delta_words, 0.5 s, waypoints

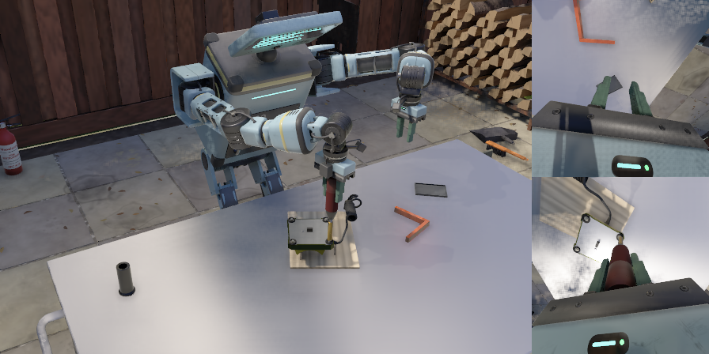R 185 902 1396, 0 100 1, 66 0 -75, 36. L 460 898 1747, 0 100 0, -60 0 80, 34. Base. Camera 1170, 0 52 86, 100 0 0

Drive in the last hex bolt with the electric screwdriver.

R right 2 away 4 tipaway 0 close 35 L right 0 B500500500
